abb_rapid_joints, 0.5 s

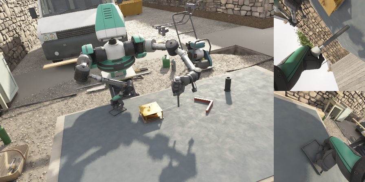R joints 100 15 -116 99 100 -102 -145, 370 -96 772, 10 -13 -99, -63 -77 4, 3, tips 17 34 106, 18 60 108, 7 43 74, -10 40 66, -21 39 59. L joints 105 43 -120 50 26 64 -21, 725 226 1003, 87 -50 -2, 50 86 6, 0, tips 35 -65 102, 20 -38 68, 5 -37 68, -9 -32 64, -22 -31 61. Torso joints 202. Base. Camera 1609 -162 1563, -87 16 -47, 26 96 -14
T_ROB_R: MoveAbsJ [100.0,15.0,-116.0,98.7,100.4,-101.8,-145.1], vmax, fine, tool0;
T_ROB_R: g_MoveTo 2.7;
T_ROB_R: Set_thumb [17.5,34.0,106.3];
T_ROB_R: Set_index [18.0,60.4,107.9];
T_ROB_R: Set_middle [6.7,43.2,73.7];
T_ROB_R: Set_ring [-9.6,40.3,66.2];
T_ROB_R: Set_little [-21.2,38.6,59.4];
T_ROB_L: MoveAbsJ [104.9,43.0,-120.3,50.5,25.9,64.2,-20.8], vmax, fine, tool0;
T_ROB_L: g_MoveTo 0.0;
T_ROB_L: Set_thumb [35.1,-65.2,101.9];
T_ROB_L: Set_index [20.2,-37.8,68.3];
T_ROB_L: Set_middle [5.3,-36.5,68.1];
T_ROB_L: Set_ring [-9.2,-32.0,63.6];
T_ROB_L: Set_little [-21.9,-31.0,60.6];
Set_torso [201.8];
Set_base [0.0,0.0,0.0];

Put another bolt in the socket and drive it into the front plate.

T_ROB_R: MoveAbsJ [98.3,15.1,-116.6,97.3,99.3,-100.4,-145.2], vmax, fine, tool0;
T_ROB_R: Set_thumb [17.5,33.9,106.3];
T_ROB_R: Set_index [18.0,60.5,107.8];
T_ROB_R: Set_middle [6.7,43.2,73.8];
T_ROB_R: Set_ring [-9.7,40.3,66.3];
T_ROB_R: Set_little [-21.1,38.6,59.4];
T_ROB_L: MoveAbsJ [105.2,43.1,-120.5,50.6,25.8,64.1,-20.5], vmax, fine, tool0;
T_ROB_L: Set_thumb [33.9,-69.4,99.5];
T_ROB_L: Set_index [20.2,-43.8,56.3];
T_ROB_L: Set_middle [4.9,-43.5,57.1];
T_ROB_L: Set_ring [-11.1,-42.0,54.7];
T_ROB_L: Set_little [-22.6,-41.7,48.0];
